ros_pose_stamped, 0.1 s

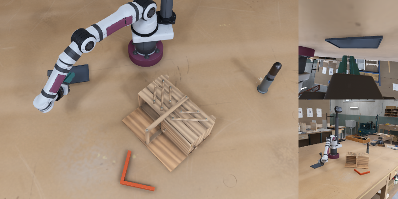R 125 -353 58, -83 28 -48, -33 -95 0, 6. Camera 879 -82 1090, -49 5 -87, 13 99 -1
pose: {position: {x: 0.1246, y: -0.3528, z: 0.0581}, orientation: {x: -0.849, y: 0.142, z: 0.502, w: 0.083}}
gripper: {position: 0.0061}

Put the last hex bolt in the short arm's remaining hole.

pose: {position: {x: 0.1449, y: -0.3289, z: 0.0955}, orientation: {x: -0.883, y: 0.149, z: 0.440, w: 0.070}}
gripper: {position: 0.0033}
